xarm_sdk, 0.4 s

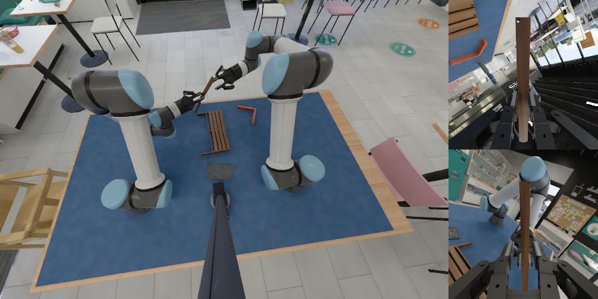R 561 -55 275, -53 85 0, 74 46 50, 32. L 555 48 199, 53 -84 -5, 74 44 51, 18. Camera -99 -8 843, 43 -6 -90, -13 -99 0
right.set_servo_cartesian([560.9, -55.4, 275.4, 89.9, -60.2, -148.2])
right.set_gripper_position(316)
left.set_servo_cartesian([555.3, 47.8, 199.3, 96.2, 59.4, 37.6])
left.set_gripper_position(175)

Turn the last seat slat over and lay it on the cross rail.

right.set_servo_cartesian([560.6, -55.8, 275.4, 89.7, -60.2, -148.0])
left.set_servo_cartesian([555.4, 29.5, 201.6, 89.8, 60.0, 32.0])
left.set_gripper_position(76)
